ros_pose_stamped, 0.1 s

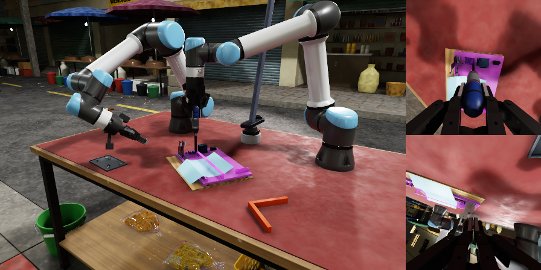R 543 -226 115, -68 44 -59, -34 -90 -28, 2. L 353 -92 209, -1 0 -100, -91 41 1, 29. Camera 1262 600 482, -77 -55 -31, -58 81 0
right_pose: {position: {x: 0.5426, y: -0.2257, z: 0.1149}, orientation: {x: -0.886, y: 0.096, z: 0.405, w: 0.203}}
right_gripper: {position: 0.0022}
left_pose: {position: {x: 0.3532, y: -0.0919, z: 0.2091}, orientation: {x: 0.542, y: -0.841, z: -0.001, w: 0.003}}
left_gripper: {position: 0.0292}

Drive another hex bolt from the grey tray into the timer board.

right_pose: {position: {x: 0.5307, y: -0.2047, z: 0.1102}, orientation: {x: -0.852, y: 0.188, z: 0.464, w: 0.153}}
right_gripper: {position: 0.0011}
left_pose: {position: {x: 0.3535, y: -0.0919, z: 0.2063}, orientation: {x: 0.542, y: -0.841, z: 0.003, w: 0.003}}
left_gripper: {position: 0.0000}
